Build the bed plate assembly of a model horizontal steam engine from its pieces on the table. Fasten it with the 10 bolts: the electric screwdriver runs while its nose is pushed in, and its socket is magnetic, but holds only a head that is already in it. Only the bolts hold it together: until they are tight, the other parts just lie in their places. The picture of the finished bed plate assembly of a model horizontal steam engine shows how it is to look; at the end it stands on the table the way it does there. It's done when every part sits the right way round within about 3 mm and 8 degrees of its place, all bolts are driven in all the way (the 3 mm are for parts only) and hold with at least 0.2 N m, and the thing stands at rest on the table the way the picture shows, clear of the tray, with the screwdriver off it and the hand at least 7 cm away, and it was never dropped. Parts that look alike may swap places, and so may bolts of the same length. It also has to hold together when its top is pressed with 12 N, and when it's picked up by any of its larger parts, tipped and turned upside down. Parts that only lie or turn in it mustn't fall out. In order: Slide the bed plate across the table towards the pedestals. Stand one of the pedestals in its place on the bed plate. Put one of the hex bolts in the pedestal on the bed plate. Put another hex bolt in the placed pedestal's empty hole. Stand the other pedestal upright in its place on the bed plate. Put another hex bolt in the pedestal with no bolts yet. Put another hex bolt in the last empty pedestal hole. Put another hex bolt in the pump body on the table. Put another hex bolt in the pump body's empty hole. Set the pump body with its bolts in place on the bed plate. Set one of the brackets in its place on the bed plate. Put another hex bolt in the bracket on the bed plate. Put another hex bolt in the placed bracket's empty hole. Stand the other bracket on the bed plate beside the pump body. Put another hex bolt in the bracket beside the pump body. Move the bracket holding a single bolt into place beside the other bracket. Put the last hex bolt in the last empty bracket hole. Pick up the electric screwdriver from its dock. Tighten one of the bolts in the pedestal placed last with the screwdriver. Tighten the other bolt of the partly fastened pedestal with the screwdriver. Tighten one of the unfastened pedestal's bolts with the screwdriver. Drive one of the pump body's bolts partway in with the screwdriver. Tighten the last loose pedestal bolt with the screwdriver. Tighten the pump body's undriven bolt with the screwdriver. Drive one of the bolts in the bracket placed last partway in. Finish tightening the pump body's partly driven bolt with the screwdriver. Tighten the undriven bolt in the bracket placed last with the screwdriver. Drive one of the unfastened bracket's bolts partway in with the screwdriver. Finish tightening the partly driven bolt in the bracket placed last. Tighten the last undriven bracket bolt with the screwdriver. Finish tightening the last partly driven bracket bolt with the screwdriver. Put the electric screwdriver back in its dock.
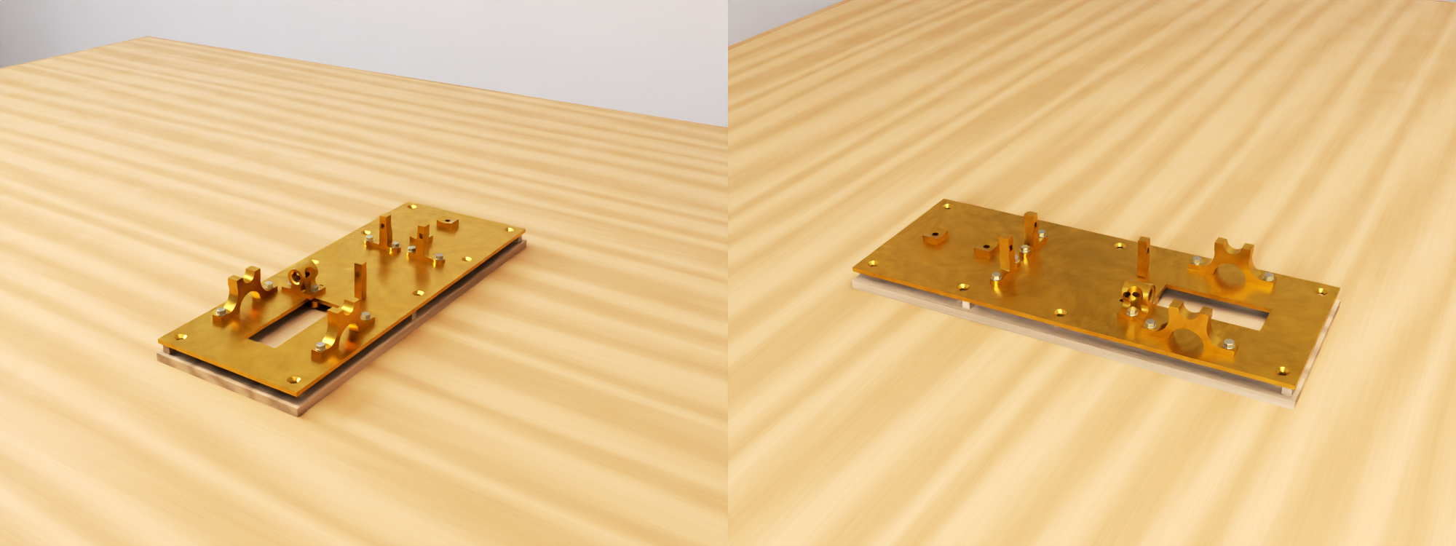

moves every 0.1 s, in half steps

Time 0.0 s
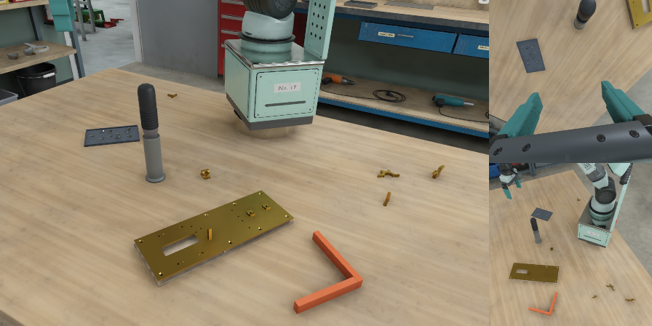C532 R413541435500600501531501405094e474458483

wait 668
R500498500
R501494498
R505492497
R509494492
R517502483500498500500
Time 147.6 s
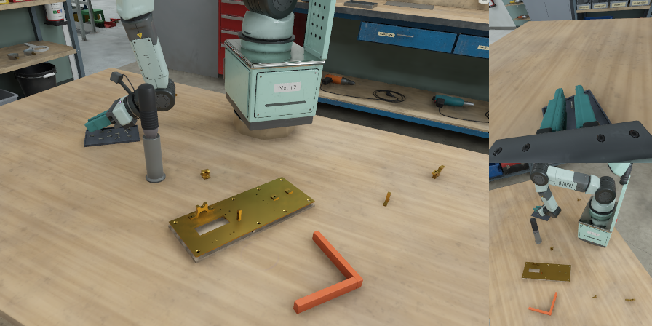C532 R394618479410543497497500600018e442512467

hold
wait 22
R498508499500496500500
R497518497500492500500
R498522499500492500500
R500518500
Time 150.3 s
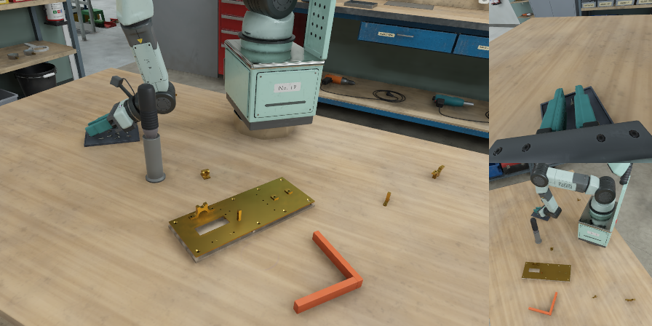C532 R393621479410544493492500600018e441515467

R500512500
R500508500
R500506500
hold
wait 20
R500500500500500500482
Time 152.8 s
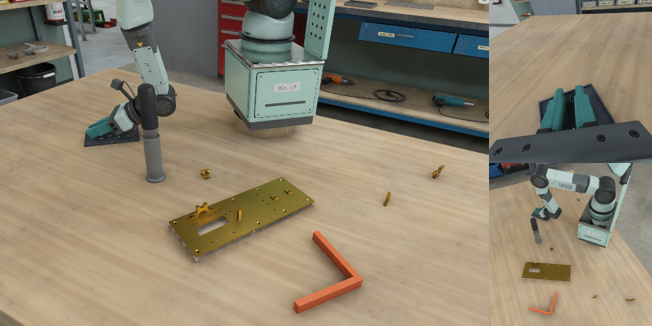C532 R393623479410544493492500600018e440518467

hold
hold
hold
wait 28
R500498500
R500490500
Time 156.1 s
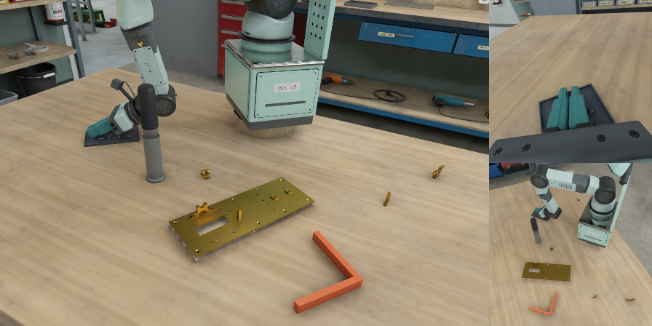C532 R393623479410543493492500600006e441517467

R499480494500498497500
R497468482499496494500
R494458466501494490500
R494454451502492486500
R494452435503490481500
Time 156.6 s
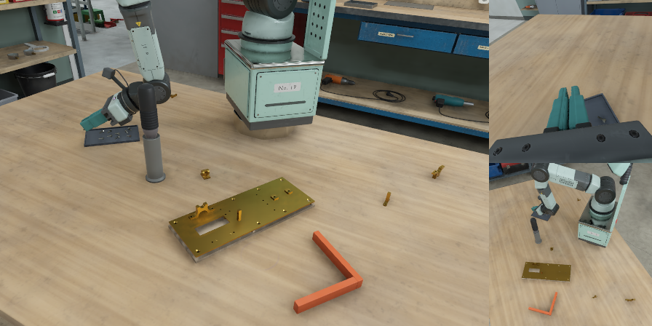C532 R392614472414550490488500599006e444504467

R495456412503488474500
R498462397504486470500
R504474389506486471500
R514488389507484470500e534464487
R526500394507484470500e527480486
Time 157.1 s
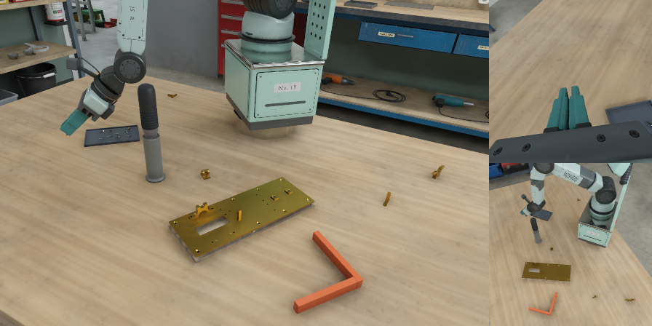C532 R393606445431570483476499597006e455486465

R535506396507484470500e528492476
R543504395509484471500
R549500398510484469500
R556498401510484469500
R564496405512484471500
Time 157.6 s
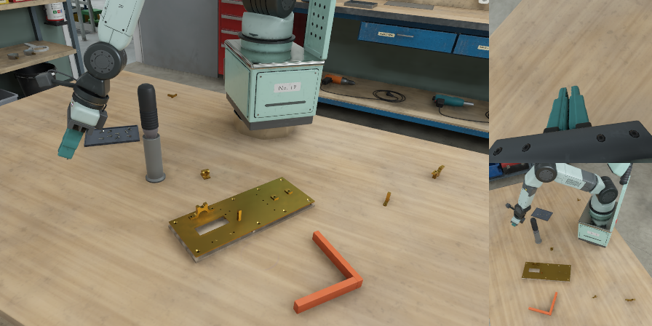C532 R405606418456588481461500592006e471487450

R572494414513484472500
R580492423513484472500e567524451
R588496432516484472500
R593500442516484472500
R599502450515484473500
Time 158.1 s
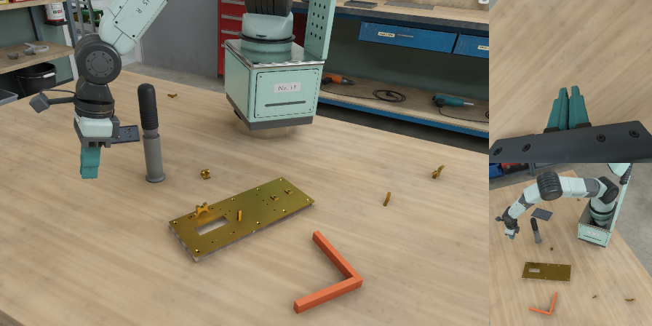C532 R426605398482598489448500585006e489494437

R607502453516484474500
R608502465519484474500
R607502475519484474500
R605508483518486476500
R601516488518486476500e533528483
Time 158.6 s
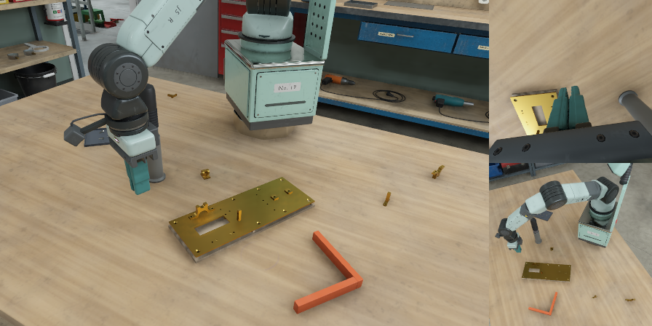C532 R455606389505600505436500577006e499498432

R593526492517486480500
R573532496514490483500
R554536498510494488500
R537538500506494492500
R518534500
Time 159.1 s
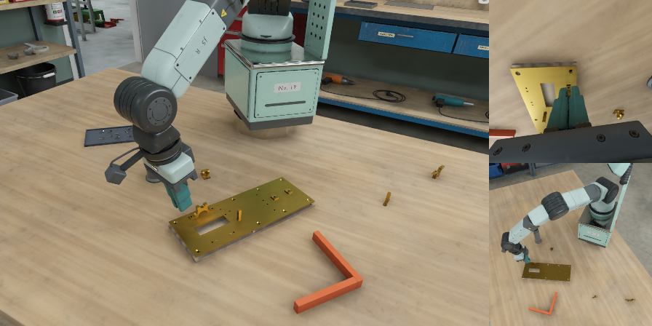C532 R473614388518597518429500571006e504508428

R508528499501500498500
R503520500
R502514501
R500508500
R500504500
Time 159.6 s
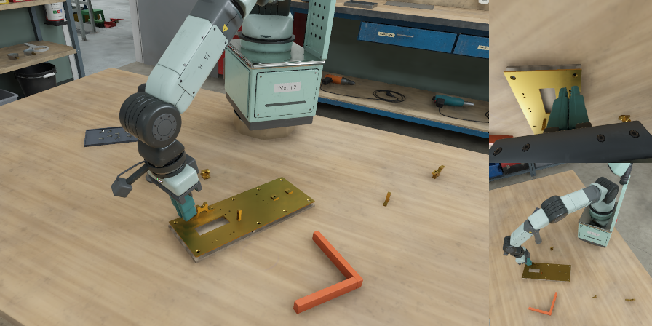C532 R475620388518597518429500571006e504511427

hold
hold
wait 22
R499500502
R497502500
hold
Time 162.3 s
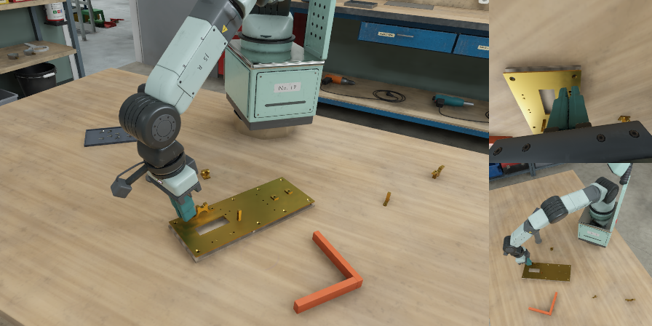C532 R474620389518597518429500571006e503511427

R500504500
R500504500
R500506500
R500506500
R499506502
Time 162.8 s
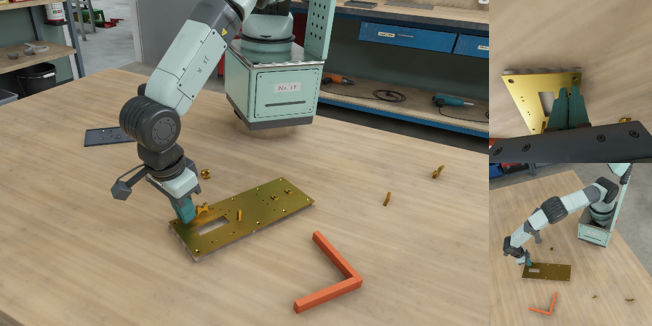C532 R474621388518597518429500571006e503512427

R499506502
R500506500
R500506500
R500506500
hold
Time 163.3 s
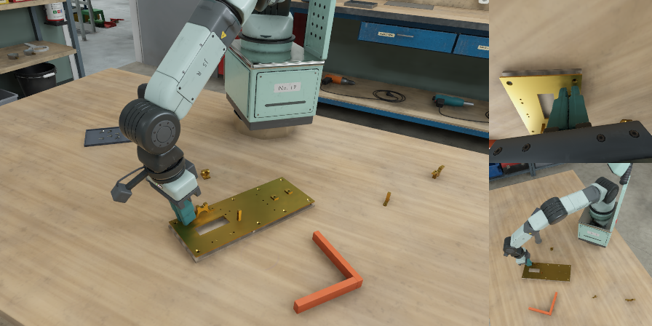C532 R474622388518597518429500571006e503513427

R502502501
hold
hold
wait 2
R502502501500500500514e515510494
R502502501500500500504
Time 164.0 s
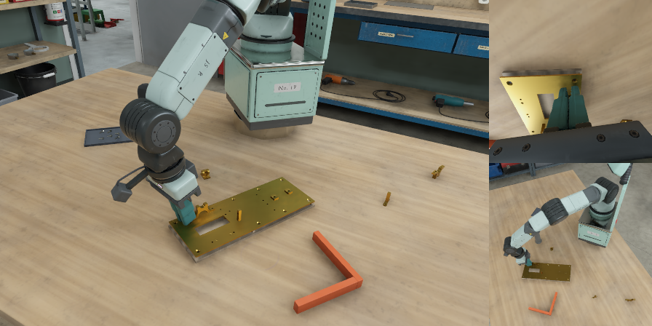C532 R474622388518597518429500571006e504514427

hold
hold
hold
hold
hold
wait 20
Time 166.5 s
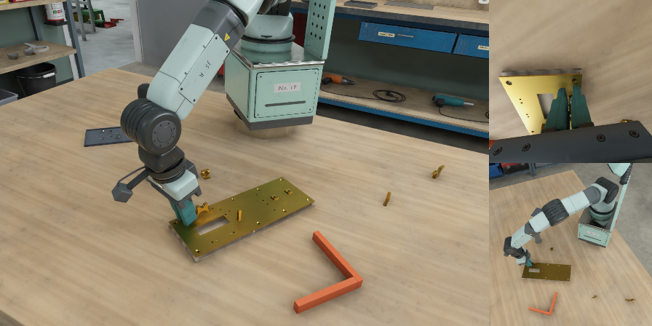C532 R474622389518597518429500571010e505514426

hold
hold
hold
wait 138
R498498499
R497494497
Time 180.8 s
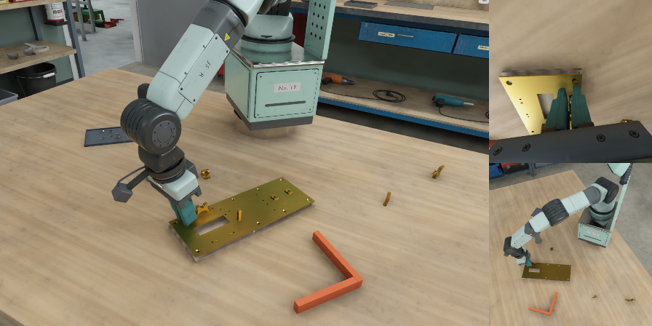C532 R474622389518597518429500571010e505514426

R495486496
R495474496
R497464497
R500456500
R497450500
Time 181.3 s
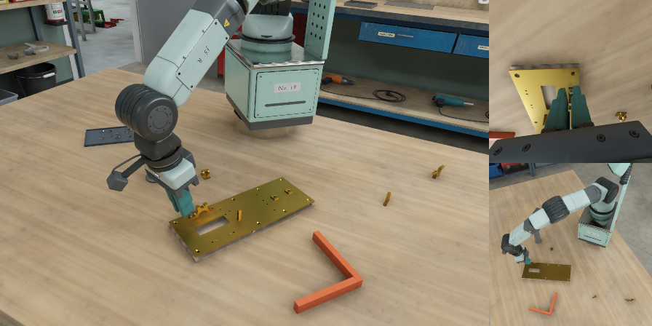C532 R473614388518597518429500571010e506509427

R487444503497502503500
R473438504495506506500
R457434508492512509500
R442434514488518514505
R428432518485522518500
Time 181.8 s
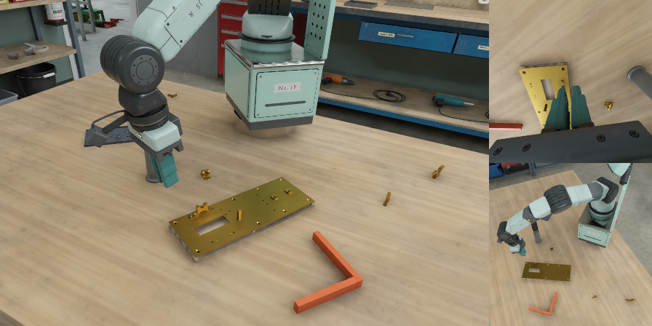C532 R464598390512599511436500577010e506496432

R421434523484524523500
R413438532483526527500
R407444542483528530497
R408452548486528530500
R410460555486528530500
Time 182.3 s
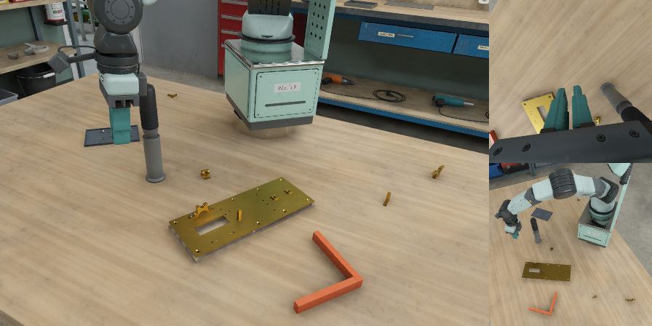C532 R444584398491600496454500589012e507482440

R416474563487528531500
R423486571490528534500
R433492577492528532500
R442494585493530533500
R450494594496530533500
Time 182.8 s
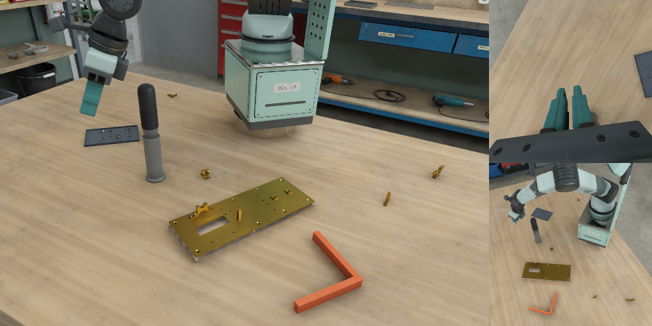C532 R423578416462592491479500598012e508476444

R462496596497528534500
R471502601499528536500
R481512601500528534500
R487524609502530533500e476502501
R497532610504530532500
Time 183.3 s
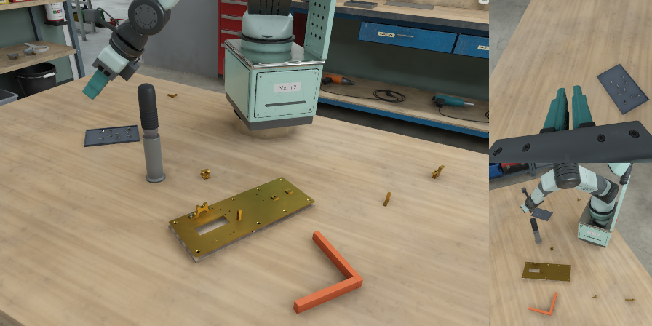C532 R414580446433574505508500600012e506474446

R504544610506528534500
R509554604507528532500
R513558597508526528500
R518560588509524526500
R519560571508518522500e495608449
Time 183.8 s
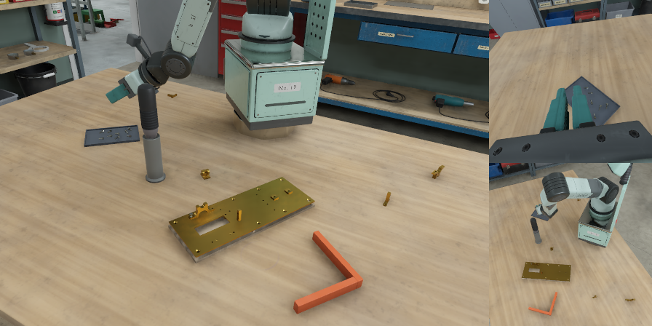C532 R417594472419552527532500595012e499492435

R516562553506514515500
R507562532504510508500
R503560518503506505500
R501556506e494566485
R497552500
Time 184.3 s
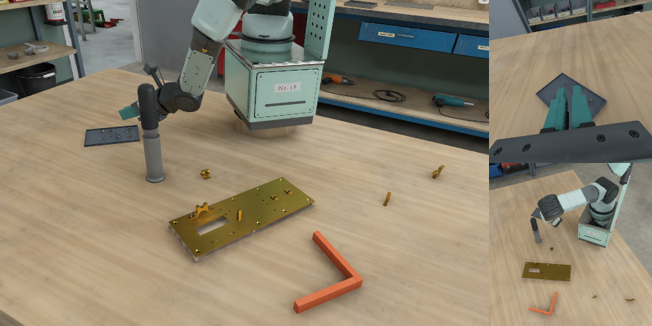C532 R419610481417543535539500592012e496515428

R498550499
R498542499
R498524499
hold
hold
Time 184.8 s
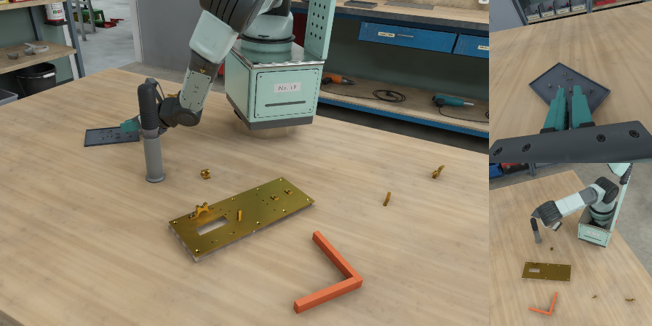C532 R418618481417544535539500592012e495523427

hold
hold
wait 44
R504508501
R507518501
R506522499
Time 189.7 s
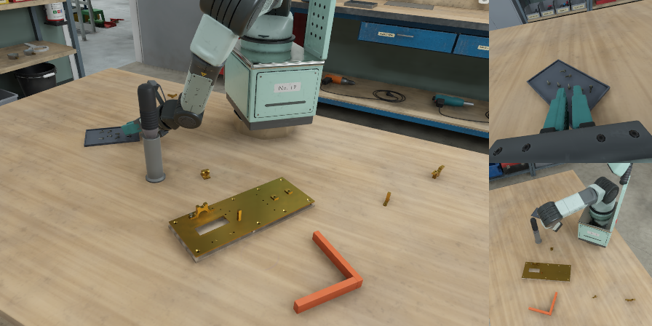C532 R419621481417544535539500592012e495525427

R503518500
R500510500
R500506500
hold
R500502500
hold
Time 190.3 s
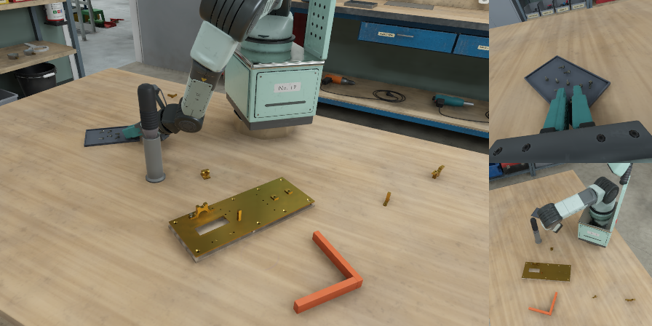C532 R419623481417544535539500592012e495527427

hold
Re465482510
hold
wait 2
R500500500
hold
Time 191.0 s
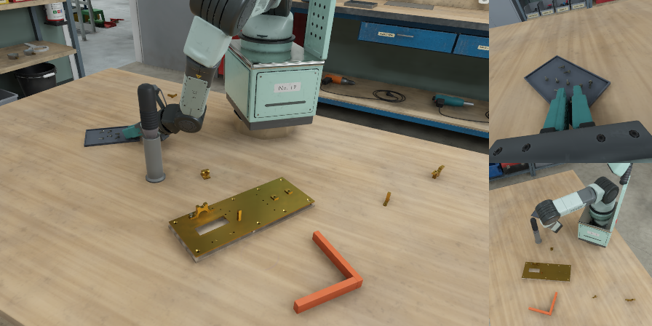C532 R420623481417544535539500592012e490525428

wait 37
R500500500500500500488
hold
hold
hold
hold
hold
hold
hold
hold
hold
hold
hold
hold
hold
hold
hold
hold
hold
hold
hold
hold
hold
hold
hold
hold
hold
hold
hold
hold
hold
hold
hold
hold
hold
hold
hold
hold
R500496500
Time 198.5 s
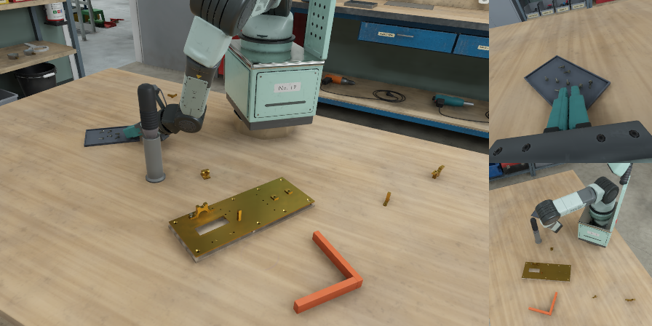C532 R420623481417544535539500592006e490525428

R500490500
R500480500
R499470502
R500458503
R500450503500502500500
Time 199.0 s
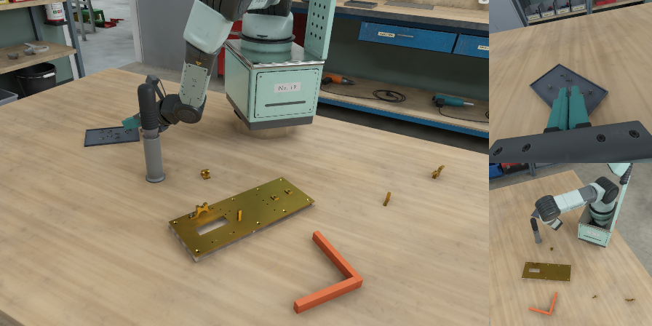C532 R420615481417544535539500592006e491519429

R504442498500504497500
R512434492498508496500e524420512
R526430485495516493500
R541430479493522489500
R552430475493530486500
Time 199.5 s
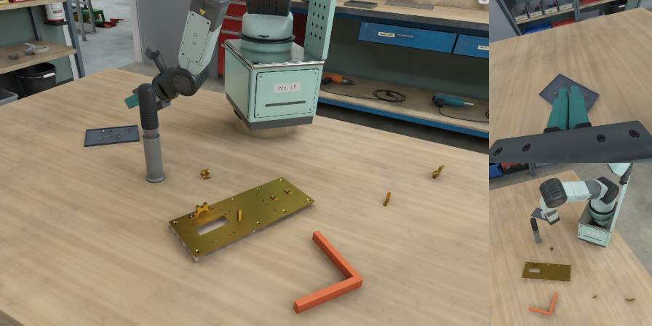C532 R426597478426550544551501586006e497496434

R561432470490536484500
R570438470485542480500
R576440475484544479500
R575448476483546480500
R568460478481544482500
